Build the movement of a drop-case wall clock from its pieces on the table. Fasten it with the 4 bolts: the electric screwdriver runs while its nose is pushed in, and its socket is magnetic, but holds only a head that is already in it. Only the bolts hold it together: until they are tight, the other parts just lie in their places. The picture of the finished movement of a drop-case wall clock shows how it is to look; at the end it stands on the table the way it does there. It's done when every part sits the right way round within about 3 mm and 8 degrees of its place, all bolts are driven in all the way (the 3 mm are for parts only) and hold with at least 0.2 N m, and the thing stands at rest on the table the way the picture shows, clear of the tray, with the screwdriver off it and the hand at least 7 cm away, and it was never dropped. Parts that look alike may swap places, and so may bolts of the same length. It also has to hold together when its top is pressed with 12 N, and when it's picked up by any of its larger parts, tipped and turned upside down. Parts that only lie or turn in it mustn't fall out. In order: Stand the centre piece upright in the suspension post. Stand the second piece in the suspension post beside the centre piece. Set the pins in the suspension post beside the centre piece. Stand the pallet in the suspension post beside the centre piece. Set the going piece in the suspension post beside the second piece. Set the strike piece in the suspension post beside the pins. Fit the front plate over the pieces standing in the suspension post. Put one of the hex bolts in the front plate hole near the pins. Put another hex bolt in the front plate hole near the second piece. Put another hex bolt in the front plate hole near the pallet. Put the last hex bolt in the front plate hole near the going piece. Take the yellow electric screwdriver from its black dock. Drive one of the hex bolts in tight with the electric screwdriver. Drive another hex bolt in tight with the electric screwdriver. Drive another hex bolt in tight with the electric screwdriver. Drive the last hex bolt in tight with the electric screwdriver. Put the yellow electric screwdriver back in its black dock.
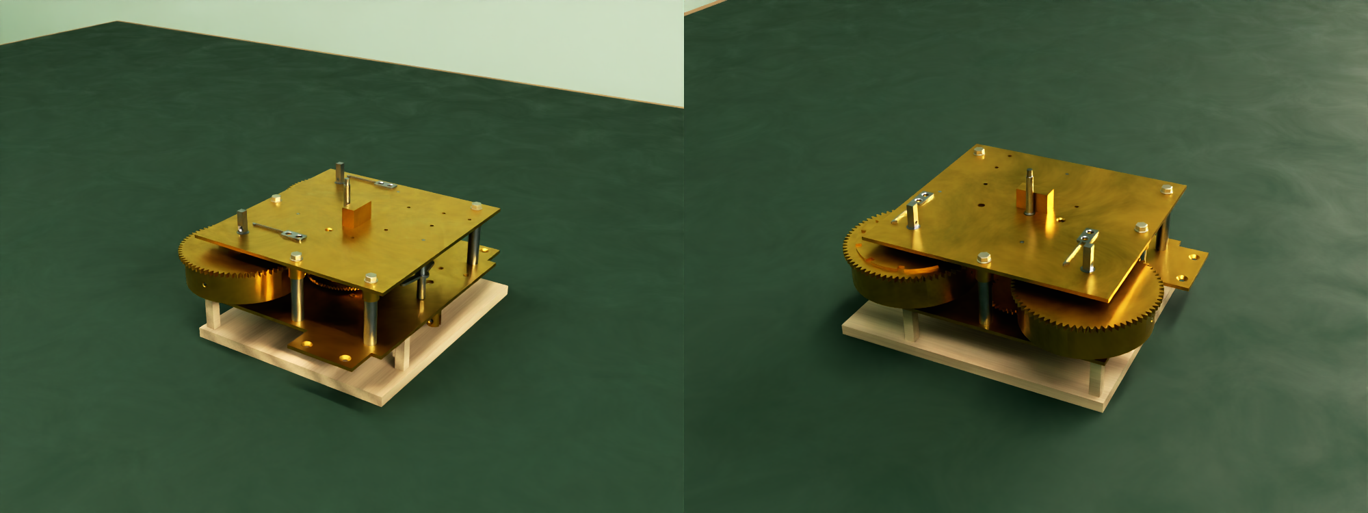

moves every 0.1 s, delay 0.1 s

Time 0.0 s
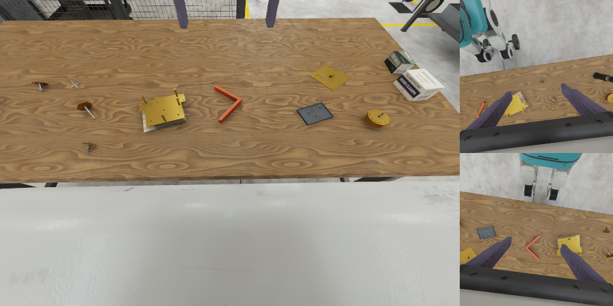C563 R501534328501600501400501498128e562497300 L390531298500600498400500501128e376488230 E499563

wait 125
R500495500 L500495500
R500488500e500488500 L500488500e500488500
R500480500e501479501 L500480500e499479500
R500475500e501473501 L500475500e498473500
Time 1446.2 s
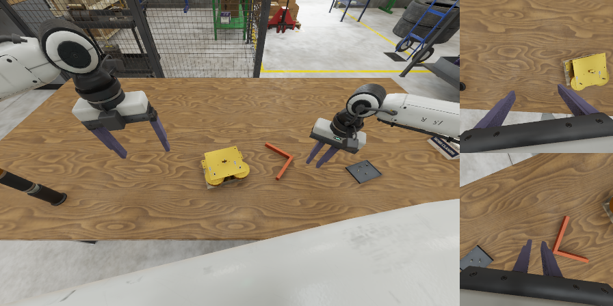C554 R585624327498600499416499554024e630541272 L439593321500600503598500517110e384533267 E488554

R550507497499514500500
R550506496500514500500
R551506497500514500500
R552507498499514500500
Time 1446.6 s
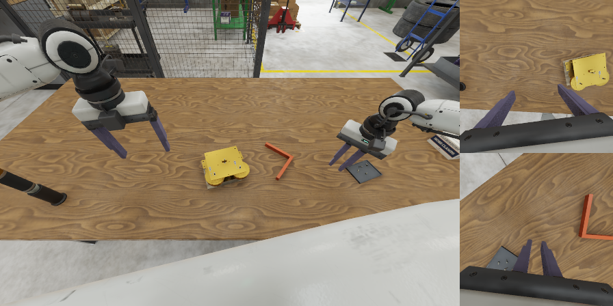C554 R607627325498600499429499570024e634537261 L439593321500600503598500517110e384533267 E488554

R551506498499513500500
R548505497500513499500
R543507497500512499500
R537510498499510500500
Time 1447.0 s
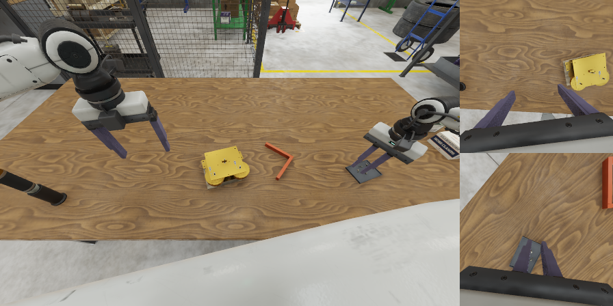C554 R627629323497600499444500583024e635534257 L439593321500600503598500517110e384533267 E488554

R528511498499508500500
R519511499500505499500
R511509500501503499500
R505508500
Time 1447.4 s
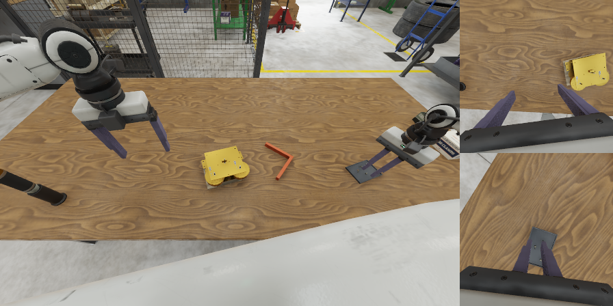C554 R636634322497600498452500588024e635535258 L439593321500600503598500517110e384533267 E488554

R501505501
R500502500
R500500500
hold
hold
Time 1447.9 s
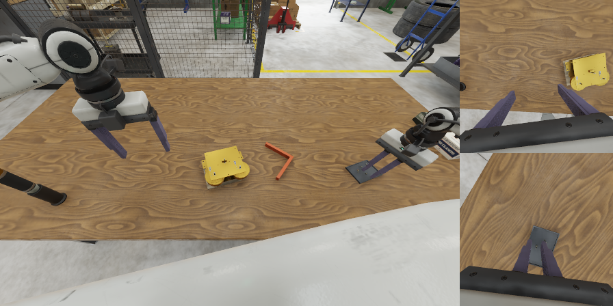C554 R637635323498600499452500588024e635536258 L439593321500600503598500517110e384533267 E488554

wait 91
R500501500
R500503501499498500500
R500505501499495500487
R501508500500494500500
R502509500500494500500
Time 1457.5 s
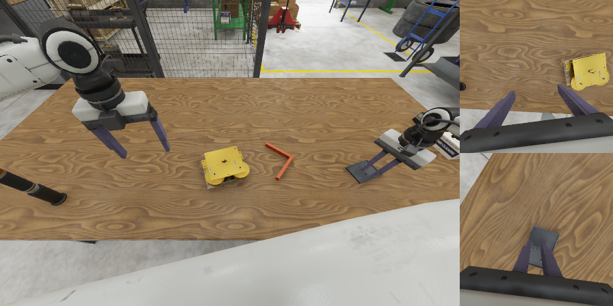C554 R637637323498600498448501585024e635537259 L439593321500600503598500517110e384533267 E488554

R500509500500495500500
R499508500500496500500
R500505501
R500502501
